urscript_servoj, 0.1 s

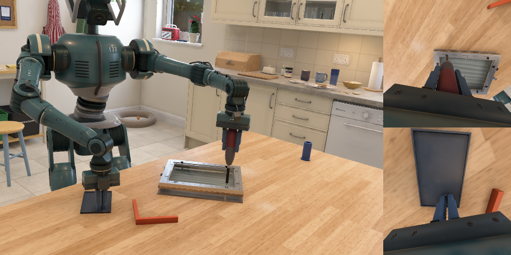R joints 72 15 -99 59 -99 69 -131, 545 -99 15, 1 0 -100, 3 100 0, 6. L joints 84 31 -80 42 82 -90 -32, 625 332 199, 1 -1 -100, -68 -73 0, 35. Torso joints 416. Base. Camera 1623 -395 614, -84 47 -28, 47 88 7
servoj([1.2487, 0.2659, -1.7236, 1.0318, -1.7288, 1.2063, -2.2937]) # right
rq_move(241) # right
servoj([1.4703, 0.5353, -1.4020, 0.7319, 1.4319, -1.5786, -0.5664]) # left
rq_move(174) # left
set_torso([0.416])
set_base([0.000, 0.000, 0.0000])

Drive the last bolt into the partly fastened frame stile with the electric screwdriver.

rq_move(255) # right
servoj([1.4691, 0.5347, -1.4016, 0.7308, 1.4311, -1.5779, -0.5669]) # left
rq_move(253) # left
